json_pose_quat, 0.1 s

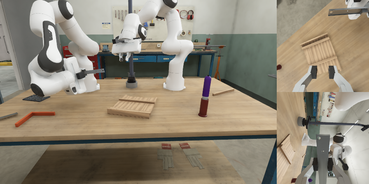R 420 -270 982, -87 49 8, -2 -20 98, 18. L 383 -41 1053, 45 -20 -87, -61 -78 -13, 24. Camera 1343 5 1186, -94 4 -33, 4 100 0
{"right": {"position": [0.420, -0.270, 0.982], "rotation": [0.309, 0.393, -0.553, -0.667], "gripper": 0.018}, "left": {"position": [0.383, -0.041, 1.053], "rotation": [0.020, 0.911, -0.327, 0.252], "gripper": 0.024}}

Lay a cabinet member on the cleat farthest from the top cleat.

{"right": {"position": [0.423, -0.237, 0.998], "rotation": [0.345, 0.346, -0.509, -0.709], "gripper": 0.000}, "left": {"position": [0.384, -0.042, 1.066], "rotation": [0.003, 0.878, -0.395, 0.271]}}
